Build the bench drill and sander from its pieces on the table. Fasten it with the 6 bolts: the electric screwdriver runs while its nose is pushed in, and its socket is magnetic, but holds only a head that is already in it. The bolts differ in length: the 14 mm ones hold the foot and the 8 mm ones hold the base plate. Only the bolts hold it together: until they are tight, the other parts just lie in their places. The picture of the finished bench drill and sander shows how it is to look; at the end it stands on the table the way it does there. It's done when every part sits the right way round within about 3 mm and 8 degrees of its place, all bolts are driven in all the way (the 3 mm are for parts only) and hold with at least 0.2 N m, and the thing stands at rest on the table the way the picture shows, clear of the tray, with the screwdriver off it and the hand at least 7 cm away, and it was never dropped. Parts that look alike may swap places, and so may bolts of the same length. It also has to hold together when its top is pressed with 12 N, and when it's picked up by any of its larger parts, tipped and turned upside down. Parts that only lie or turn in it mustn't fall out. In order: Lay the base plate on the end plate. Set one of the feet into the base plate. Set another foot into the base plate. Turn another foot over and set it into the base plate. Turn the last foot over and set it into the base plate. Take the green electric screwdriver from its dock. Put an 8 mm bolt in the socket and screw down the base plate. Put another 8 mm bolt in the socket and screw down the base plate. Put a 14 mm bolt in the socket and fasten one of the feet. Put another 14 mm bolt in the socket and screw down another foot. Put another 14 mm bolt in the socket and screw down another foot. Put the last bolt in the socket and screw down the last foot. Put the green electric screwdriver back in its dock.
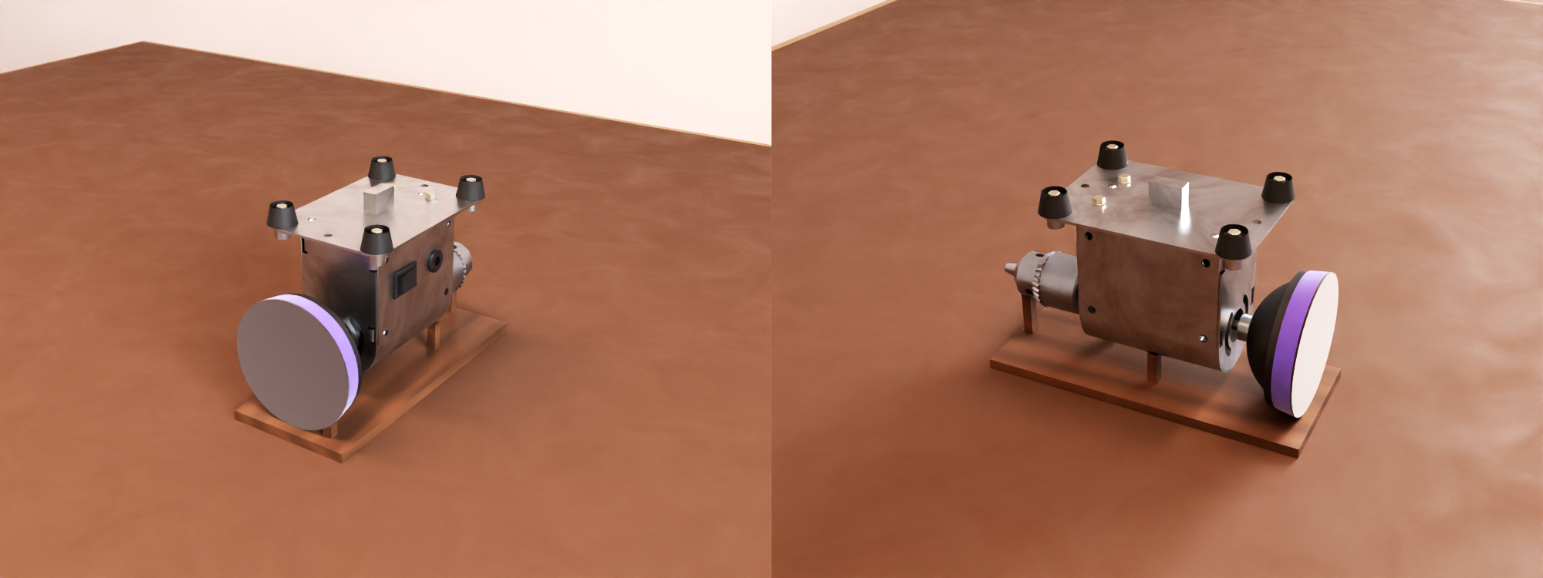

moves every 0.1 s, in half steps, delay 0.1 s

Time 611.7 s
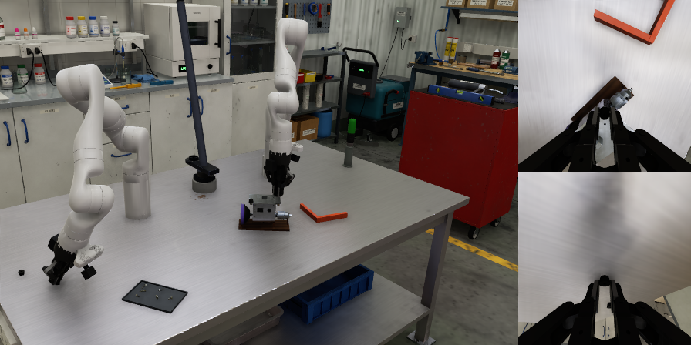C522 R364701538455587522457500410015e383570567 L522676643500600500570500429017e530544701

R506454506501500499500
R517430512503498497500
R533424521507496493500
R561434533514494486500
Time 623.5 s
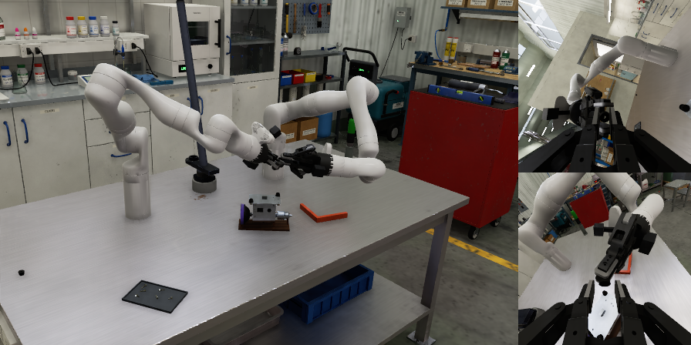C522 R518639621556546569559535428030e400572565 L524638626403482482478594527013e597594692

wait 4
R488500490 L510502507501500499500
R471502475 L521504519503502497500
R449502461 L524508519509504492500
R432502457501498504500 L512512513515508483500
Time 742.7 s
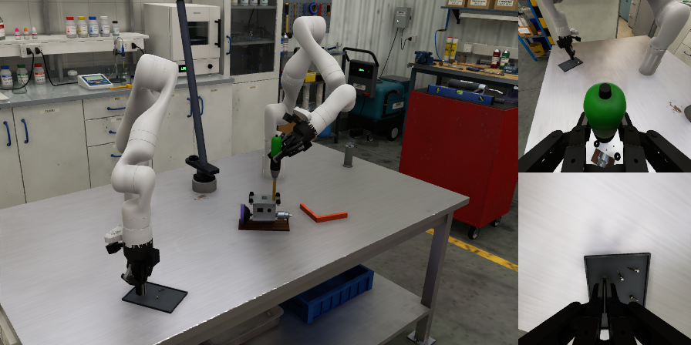C522 R426696524501600500537500593001e430563581 L515638630425556465457500590034e546542711

R507448510504470490500 L500508500
R508460509505466487500 L500510500
R508474512505464487500 L500510500
R510478513502464487500 L499510499
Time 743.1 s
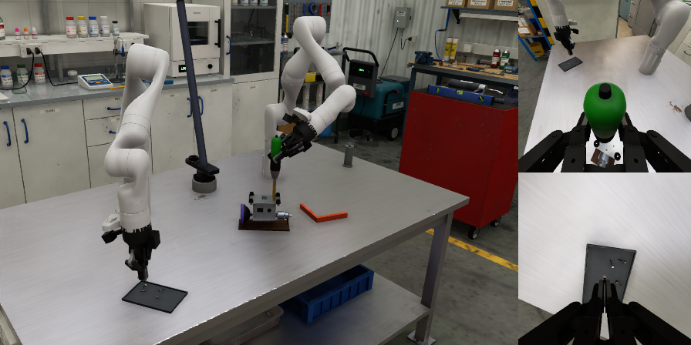C522 R428687526508600504513495599001e422557583 L515639630425556465457500590034e547542710

R511478514500464486500
R508482517500466486500 L500508500
R510482516500466486500
R514482514500466486500
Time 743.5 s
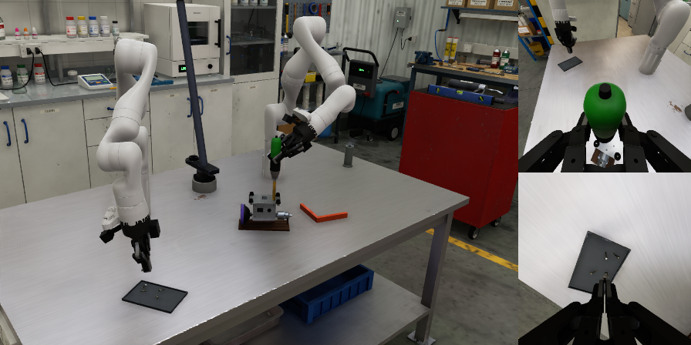C522 R430683529516598507487495599001e414554584 L515639630425556465457500590034e547542710

R517484517499464484500
R515484519497464486500
R512486521497466486500 L500508500
R514486523498466483500
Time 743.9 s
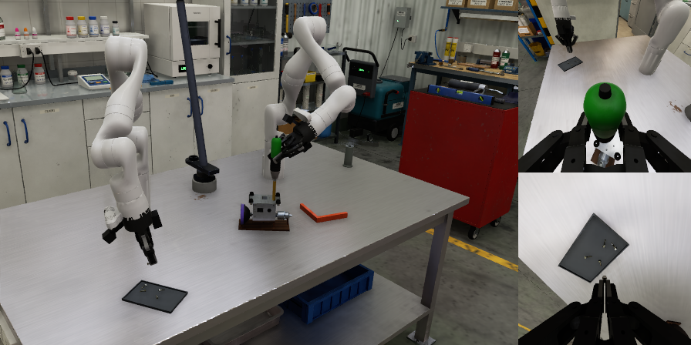C522 R433679533524596511461499592001e408553585 L515639630425556465457500590034e547542710

R514486523496466482500 L500508500
R516488523495466483500
R515488522493468484500
R514488520493468484500
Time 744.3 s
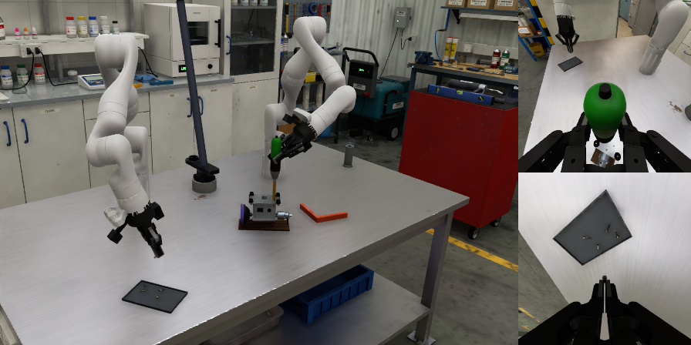C522 R436677538533593514440509579001e402551586 L515639630425556465457500590034e547542710

R514488520493468484500 L500508500
R516488523493466481500
R515486524493468481500 L500510500
R516488523491468481500
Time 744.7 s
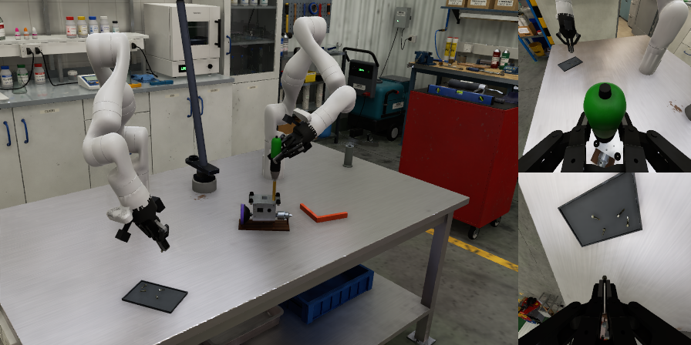C522 R439674542539590518425520564001e398551586 L515639630425556465457500590034e547542710

R516488523491468481500
R514490523491470481500
R514490523489470480500
R516492526489470480500e463502499
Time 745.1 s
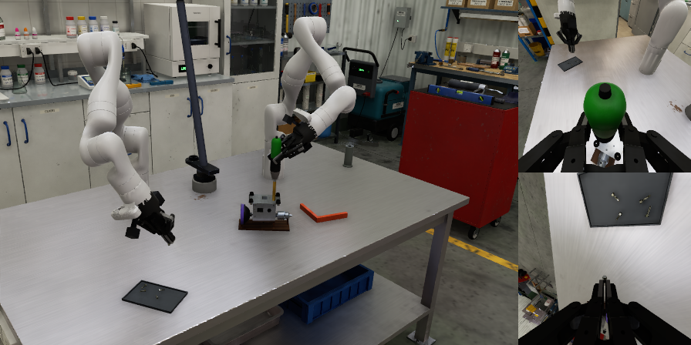C522 R443672548548585521416537540001e390550587 L515640630425556465457500590034e547542710

R515492524488470481500
R514492523486470480500
R516492523486470480500
R518492524486472480500
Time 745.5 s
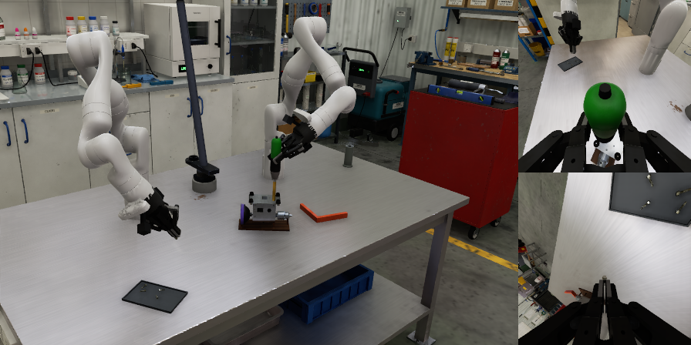C522 R446670553554580524416552517001e384551587 L515640630425556465457500590034e547542710

R518492524486472480500
R516494523485474478500 L500508500
R516496523485474478500
R515496524485474478500 L497508500
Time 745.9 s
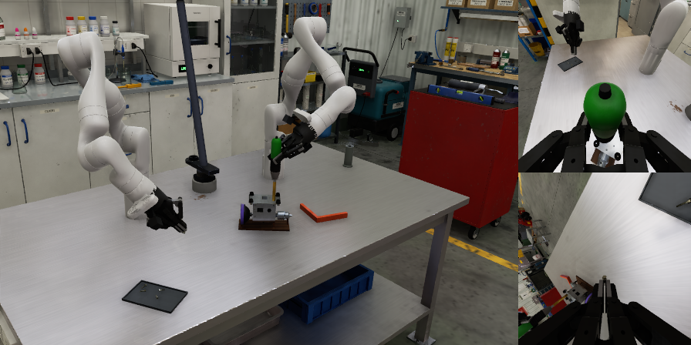C522 R450668558561575527424564494001e378553586 L515640630425556465457500590034e547542710

R515494524484474477500
R515496524484474477500
R515498527482474478500
R515500524481476477500 L500508500
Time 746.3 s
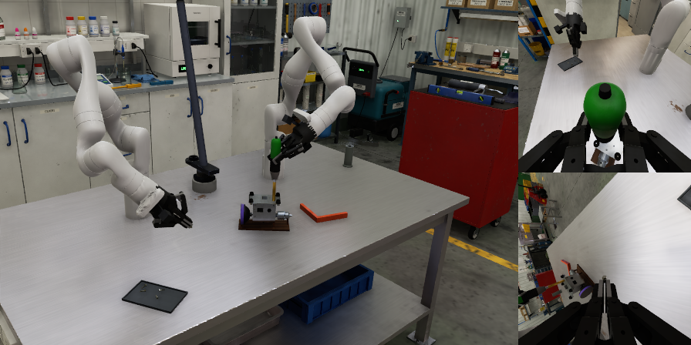C522 R453668563566569531437573474001e372555585 L515640630425556465457500590034e547542710

R514502523481478477500
R515502524481478477500
R515500524481478477500
R516502526481478477500
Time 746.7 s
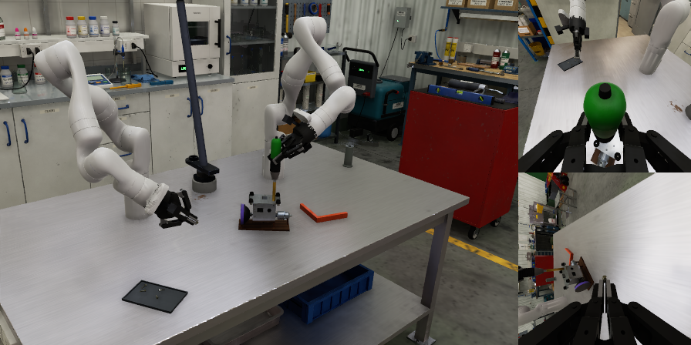C522 R456668568572561533458576451001e363561582 L515640630425556465457500590034e547542710

R515504524479480475500
R515502524478480477500
R516504526478480477500
R519504529478480477500
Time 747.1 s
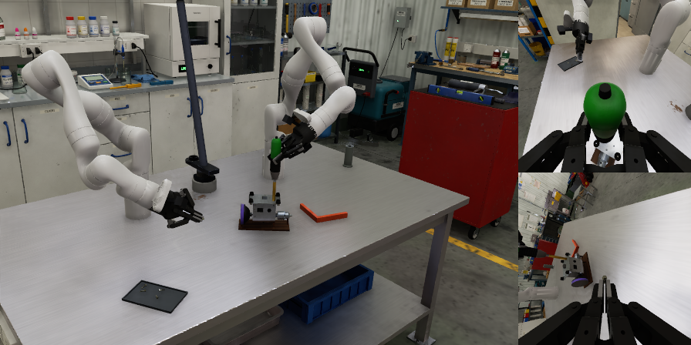C522 R459668573576554535477573436001e357566579 L515640630425556465457500590034e547542710

R519504526478482474500
R516502526477484475500
R515502524477484475500
R516502523477484475500
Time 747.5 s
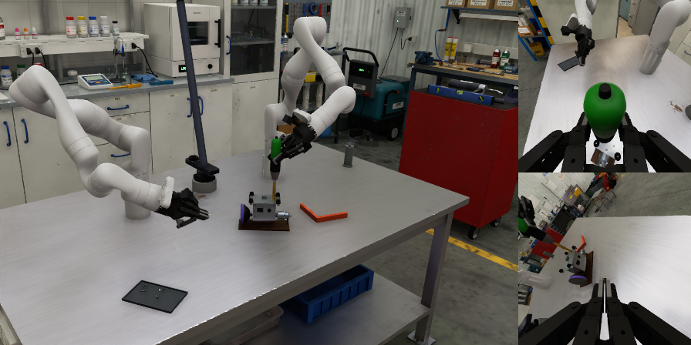C522 R463669579581546537499563422001e349576575 L515640630425556465457500590034e547542710

R515504522477484475500
R515504524477486475500
R516502523475486474500
R518502524475486474500
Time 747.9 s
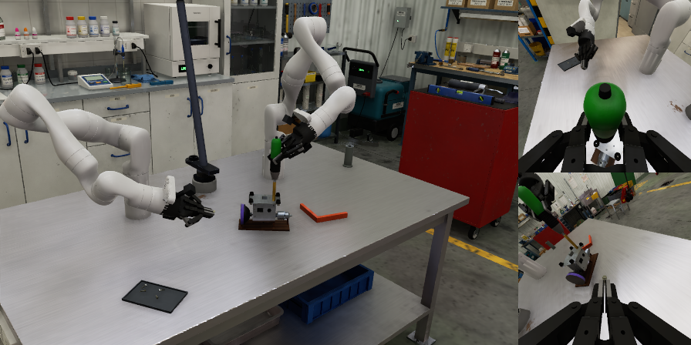C522 R467670584584538538519546413001e341589572 L515640630425556465457500590034e547542710

R518502524475488477500
R518502522474490475500
R521502522474490475500
R523504525475490474500
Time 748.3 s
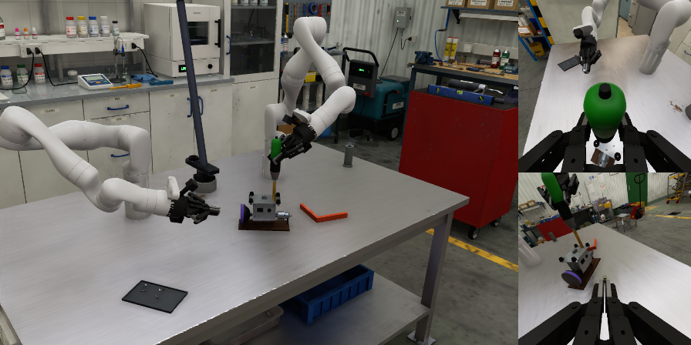C522 R471670589587529540535521409001e334608568 L515640630425556465457500590034e547542710

R536502529477490475500
R547502532476492478500
R550500532483496485500
R542500524
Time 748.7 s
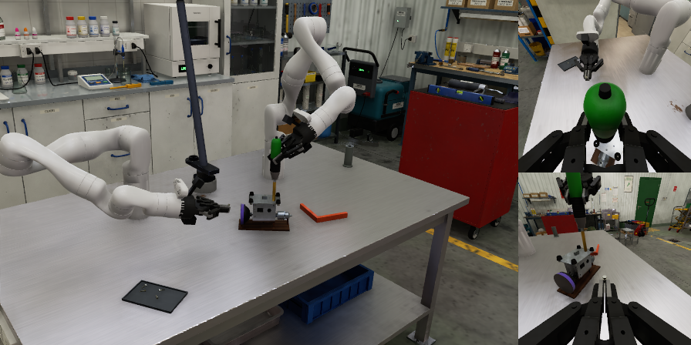C522 R480671596589521541542500409001e336624563 L515640630425556465457500590034e547542710

R527500513
R511500506
hold
hold
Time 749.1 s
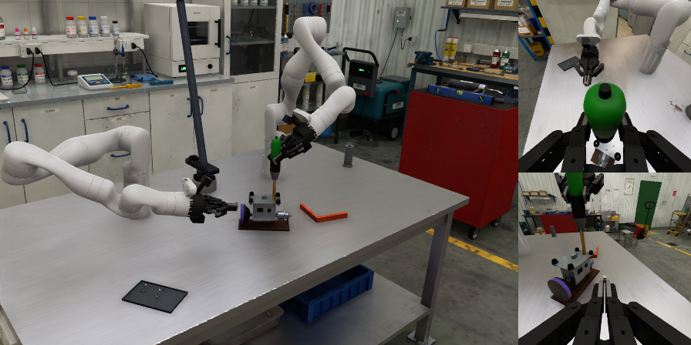C522 R484671597589521541542500409001e339626561 L515640630425556465457500590034e547542710

hold
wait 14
L497494500
L496474498
L490450493
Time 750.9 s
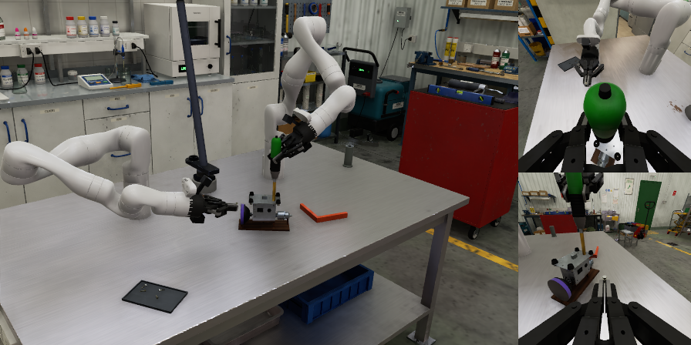C522 R484671597589521541541500409001e339626561 L515639630425556465457500590034e547542710

L485426484
L468430464
L450448442
L432468429
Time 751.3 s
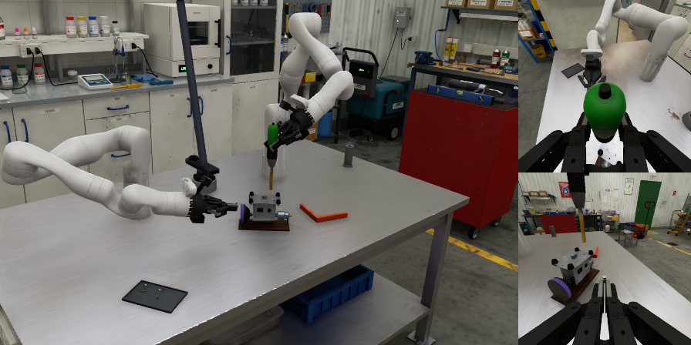C522 R484671597589521541541500409001e339626561 L510626625425556465457500590034e543539714

L428480425
L427484426
L430484426
L435488432
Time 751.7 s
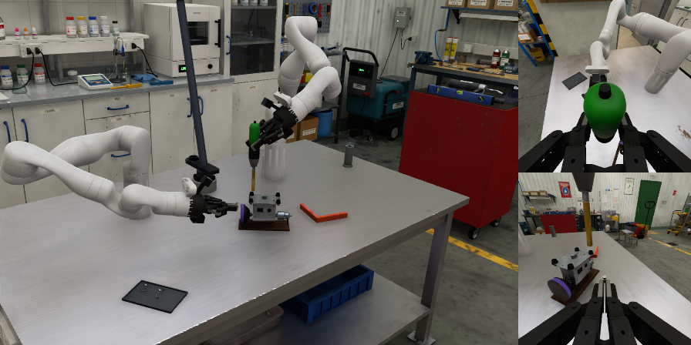C522 R484671597589521541542500409001e339625561 L495622609425556465458499591034e538542707

L438496441
L459510457e480518467
L482524476
L499522490499498501500
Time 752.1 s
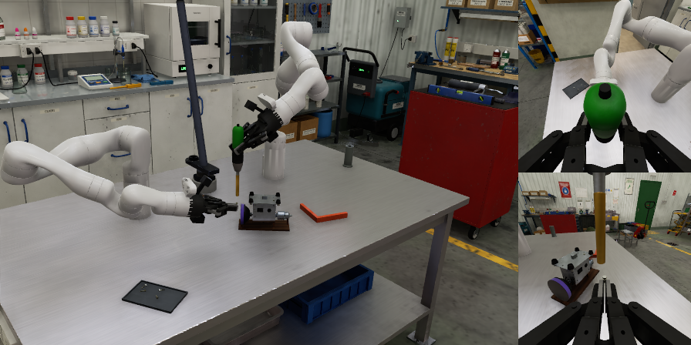C522 R484671597589521541542500409001e339625561 L484622598425557466458500591034e534546698

L501510499
hold
hold
hold
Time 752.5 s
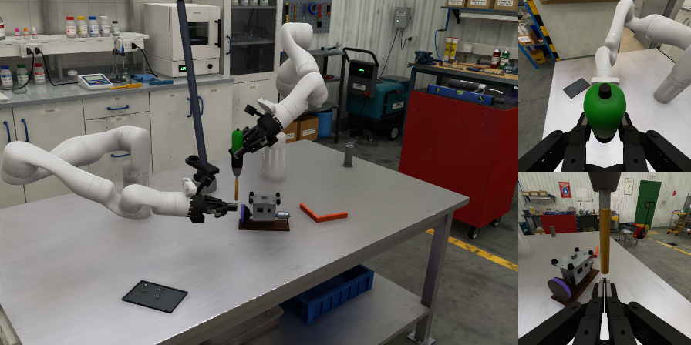C522 R484671597589521541541500409001e339626561 L484625598425556465457500590034e534547697

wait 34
L500500500
L501504501
L500508503
L501510501
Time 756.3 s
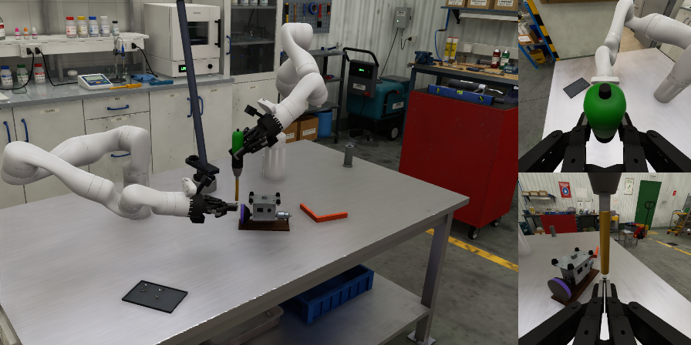C522 R484671597589521541541500409001e339626561 L484626598425556465457500590034e534547697

L500508500
L501508499
L501506501
L498502504
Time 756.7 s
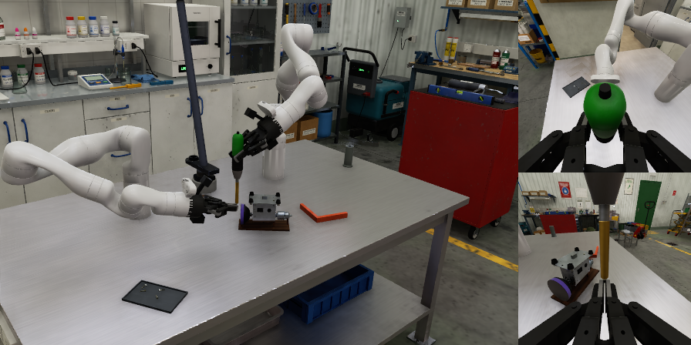C522 R484671597589521540541500409001e339626561 L484627598425556465457500590034e534548696

L497502506
hold
hold
hold
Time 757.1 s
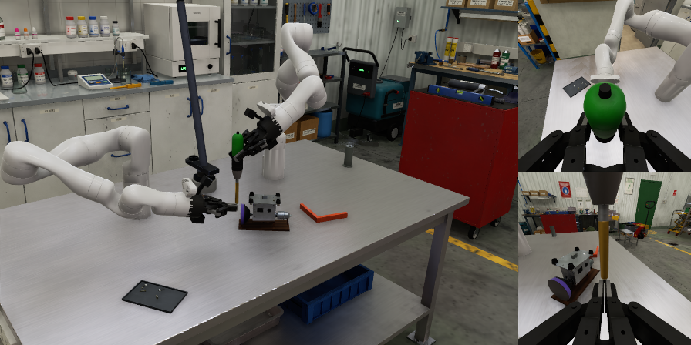C522 R484671597589522541542500409001e339625561 L484627598425556464457501590034e534547697

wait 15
L500502500
L500506497
L502508496
L500510497
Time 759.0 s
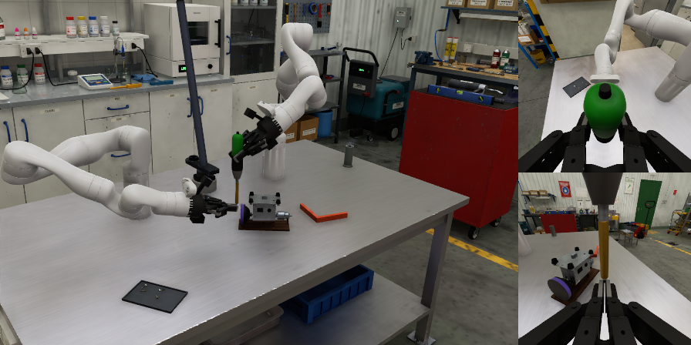C522 R484671597589522541542500409001e339625561 L484628598425556464457501590034e534547696

hold
L500508500
L500508500
L500508500
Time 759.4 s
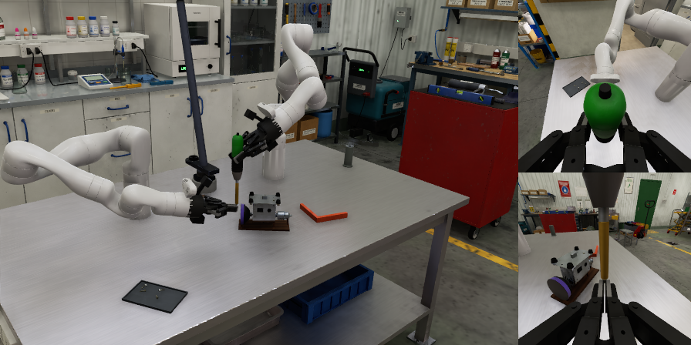C522 R484671597589522540541500409002e339625561 L484628598425556464457500590034e534548696

L501508499
L501508499
hold
hold
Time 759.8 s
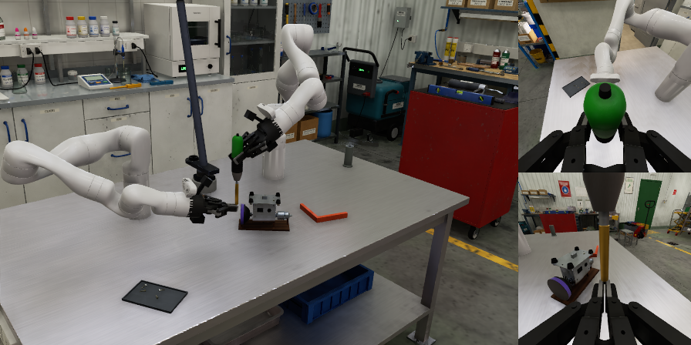C522 R484671597589522540541500409002e339625561 L484629598425556465457500590034e534548696

L501504499
L503496500
L503494500
hold
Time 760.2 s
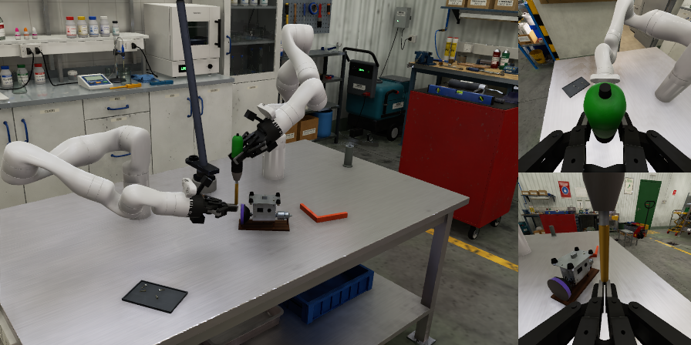C522 R484671598589521541541500409002e339626561 L484628598425555465457500591034e534548696

hold
hold
hold
L503500500
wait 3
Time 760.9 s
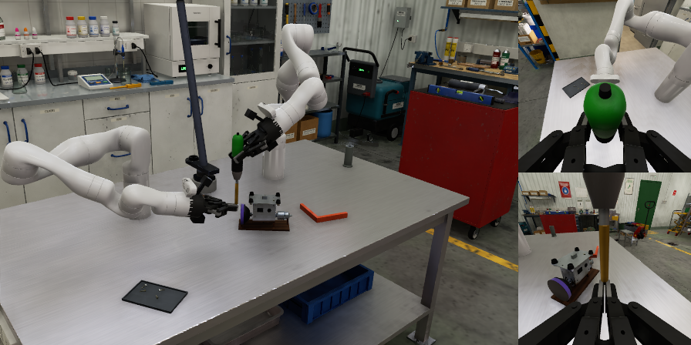C522 R484671597589521541541500409001e339626561 L484628598424555464457500590034e535548696

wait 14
R499500499500498500514
R499500499500498500510
L503498500
R499498501
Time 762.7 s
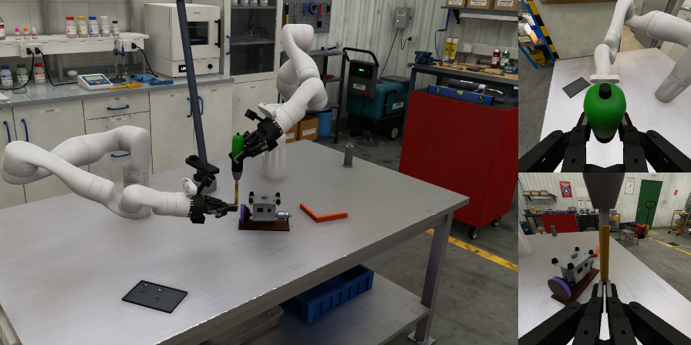C522 R484671597589521541542500409013e340625561 L485629598425556465457500590034e534548696

L497492500
hold
hold
hold
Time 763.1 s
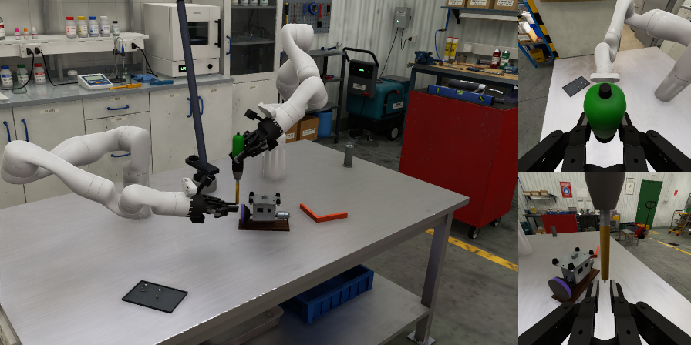C522 R484671597589521541542500409016e339625561 L485628598425556465457500590034e534548696

hold
R486500494 L513490507
R465502484500502500493 L528482518
R447502468504504507500 L549480539
R439504456509504519500 L561490564
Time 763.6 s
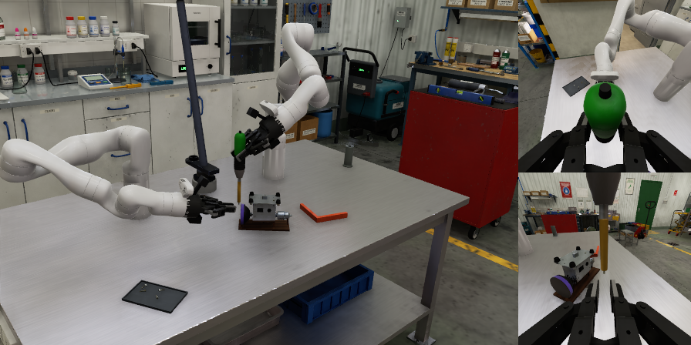C522 R480671596589521541542500409016e336624563 L487626599425556464457500590034e535547698

R444504453512506527500 L566504581
R459506457515508533500 L564512588
R470508460515508536500 L560516592
R474510458515510536500 L562514593
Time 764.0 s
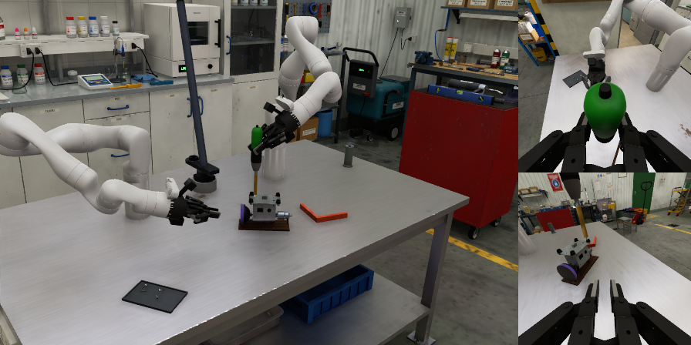C522 R469672587586533539536515408016e334605570 L500626615425556464457500590034e540542708

R477510456513512534500 L557518589
R478510454513514534500 L550522585
R478510451512516533500 L535530557501502501500
R477510453512516533500 L521538527
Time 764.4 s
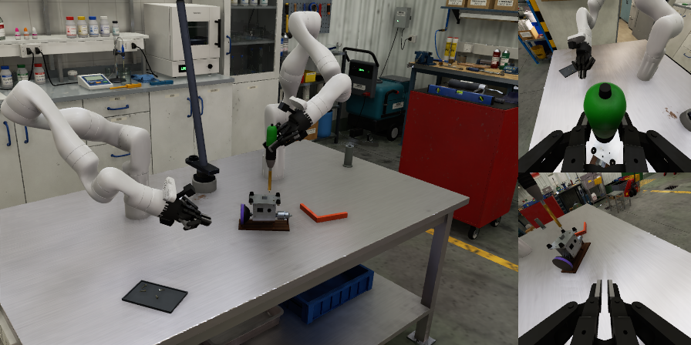C522 R463674576578552535519534408008e347580574 L513631636425556464457500590034e544538719

R476510454511516534500 L507530507
R476506454509518533500 L501512501
R474508456509520533500
R474510456509520533500
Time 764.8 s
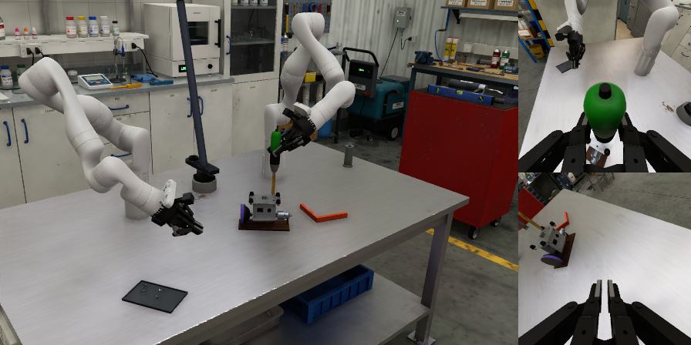C522 R458676568569565531501543410008e357569576 L515636637425555465457500590034e546539716

R476510457508520531500
R476510454505522531500
R476510454505524531500
R476510454505524531500
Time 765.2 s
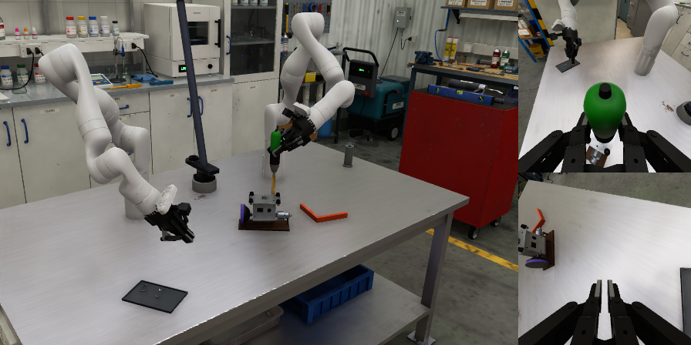C522 R452678557555579525473545415008e374559580 L515636637425556465457500590034e545539716

R473512454504524530500
R474512456502524528500
R474510453501526530500
R474510453501526530500
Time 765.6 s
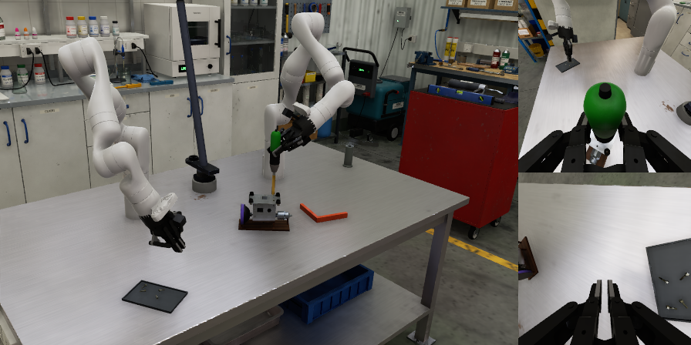C522 R447680548543588519452541422008e383556581 L515636637425556465457500590034e545539716

R476508451499528528500
R477508453497528528500
R480508456497528528500
R480512459495528527500
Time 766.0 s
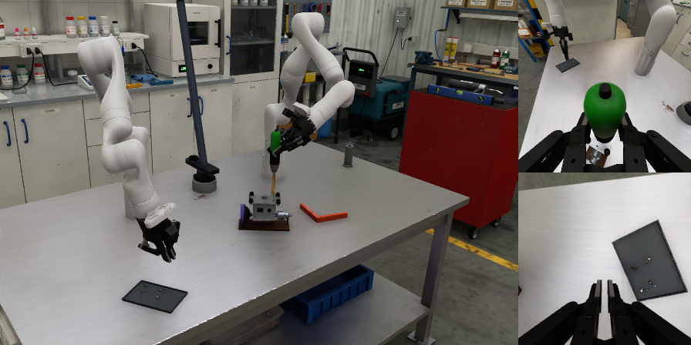C522 R441682537526596511428527436008e398554582 L515636637425556465457500590034e545539716

R480516461494528525500
R481520463494528525500
R481534468492528524500
R484550474491526522500
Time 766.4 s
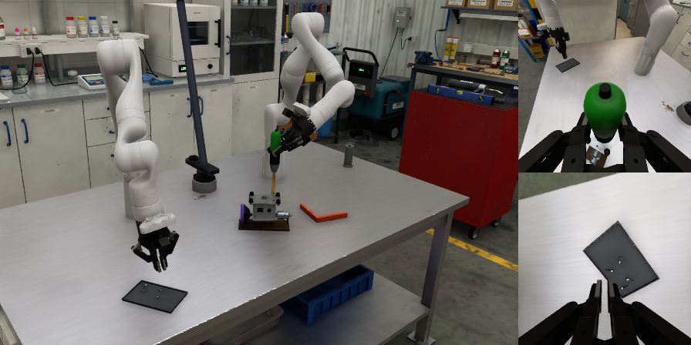C522 R437686528509599504412510453008e410556581 L515636637425556465457500590034e545539716

R488554484494516517500
R496550493497506508500
R497532497
R500516503
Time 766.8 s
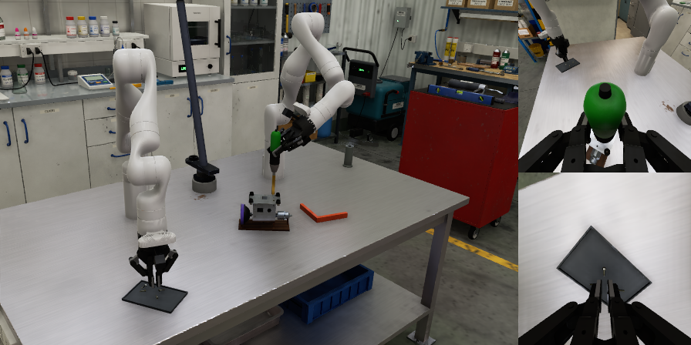C522 R435696525500600500407500462008e417561578 L515636637425555465457500590034e545539716

hold
hold
R500500500
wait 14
R500506500 L501500501
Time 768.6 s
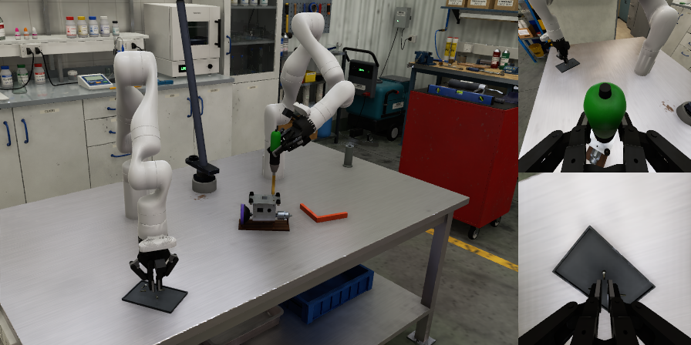C522 R435697525500600500408500462008e417561578 L515636637425555465457500590034e545539716

R500514500 L503504500
R499520501 L504506502
R500520503 L503506503
R501516501 L501504501
